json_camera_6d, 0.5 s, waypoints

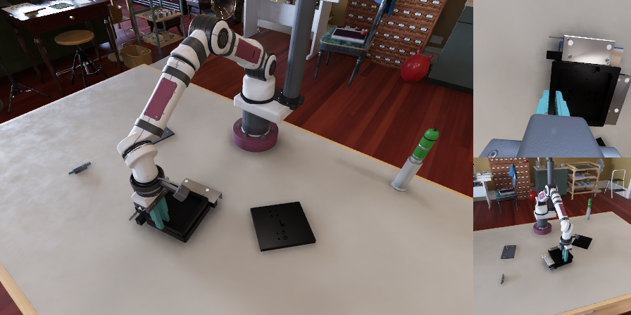R -186 160 682, 0 71 70, 45 -63 64, 11. Camera 652, 1 -73 -68
{"arm": {"position": [-0.186, 0.160, 0.682], "rotation": [-0.892, -0.317, 0.322, 0.452, -0.625, 0.636], "gripper": 0.011}}

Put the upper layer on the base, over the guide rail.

{"arm": {"position": [-0.186, 0.163, 0.691], "rotation": [-0.893, -0.316, 0.322, 0.451, -0.627, 0.635], "gripper": 0.000}}
